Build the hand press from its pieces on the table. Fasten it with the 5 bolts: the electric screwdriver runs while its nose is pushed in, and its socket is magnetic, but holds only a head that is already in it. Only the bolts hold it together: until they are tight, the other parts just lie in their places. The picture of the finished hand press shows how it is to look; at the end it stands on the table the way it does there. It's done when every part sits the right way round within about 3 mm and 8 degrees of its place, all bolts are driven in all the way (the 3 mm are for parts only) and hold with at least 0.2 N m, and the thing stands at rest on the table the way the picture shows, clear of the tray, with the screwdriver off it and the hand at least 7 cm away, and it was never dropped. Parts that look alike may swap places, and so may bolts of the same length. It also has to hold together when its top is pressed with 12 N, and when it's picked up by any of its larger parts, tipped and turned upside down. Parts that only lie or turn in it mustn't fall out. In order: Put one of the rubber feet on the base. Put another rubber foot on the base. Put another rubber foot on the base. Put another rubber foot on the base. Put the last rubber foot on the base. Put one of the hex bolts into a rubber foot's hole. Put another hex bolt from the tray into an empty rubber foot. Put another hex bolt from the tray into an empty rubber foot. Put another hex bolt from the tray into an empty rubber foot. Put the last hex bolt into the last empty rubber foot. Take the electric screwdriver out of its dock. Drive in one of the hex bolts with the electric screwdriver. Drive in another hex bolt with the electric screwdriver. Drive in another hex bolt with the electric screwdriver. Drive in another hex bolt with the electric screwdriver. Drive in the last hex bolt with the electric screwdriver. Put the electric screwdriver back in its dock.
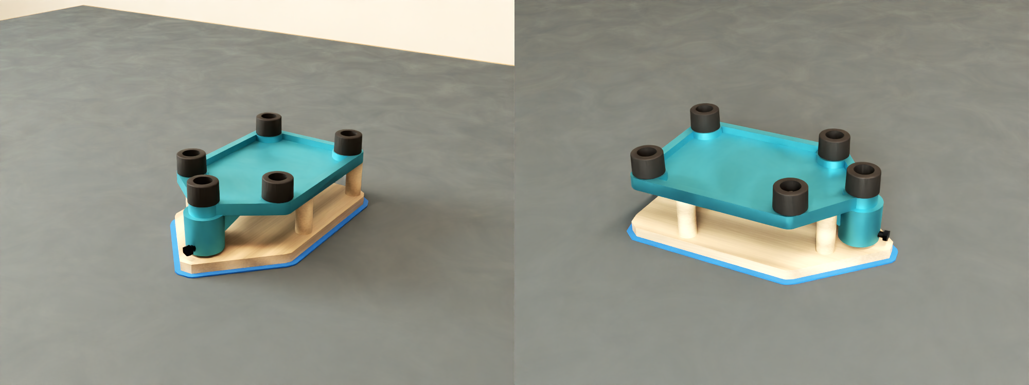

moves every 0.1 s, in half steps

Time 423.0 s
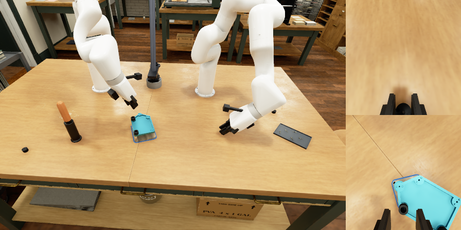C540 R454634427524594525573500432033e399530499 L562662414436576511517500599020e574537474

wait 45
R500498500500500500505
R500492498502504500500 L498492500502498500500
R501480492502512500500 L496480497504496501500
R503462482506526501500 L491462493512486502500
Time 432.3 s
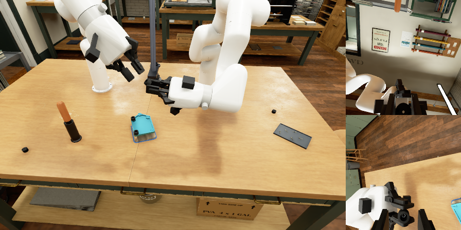C540 R473569378558577473425563519038e403532495 L484582381402483507490517402020e562538467

R506508503
R512516504
R519522505500500500506
R520526503500500500514
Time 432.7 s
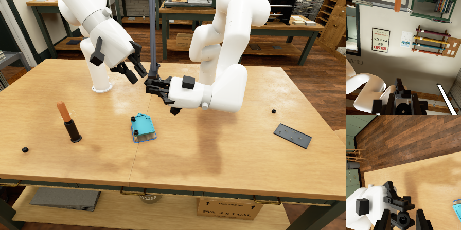C540 R475572379558577473425563519034e403532495 L484582381402483507490517402020e562538467

R519526505
R516520502
R514512502500500500492
R508510501
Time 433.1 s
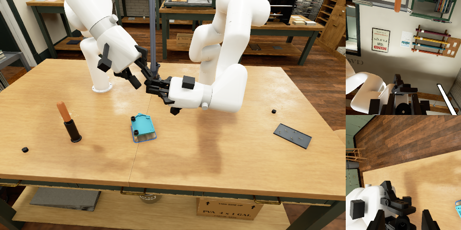C540 R478576379558577473425563519048e404532495 L484582381402483507490517402020e562538467

hold
hold
R500500500500500500467
hold
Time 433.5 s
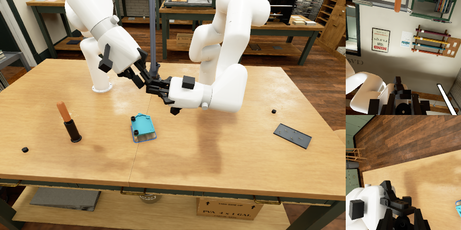C540 R479576379558577473425563519028e405532495 L484582381402483507490517402020e562538467

hold
hold
hold
hold
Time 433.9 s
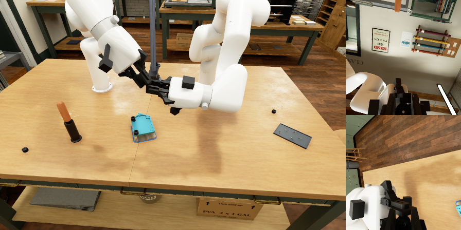C540 R479576379558577473425563519020e405532495 L484583381402483507490517402020e562538467

hold
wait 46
L502500500500500500520
hold
hold
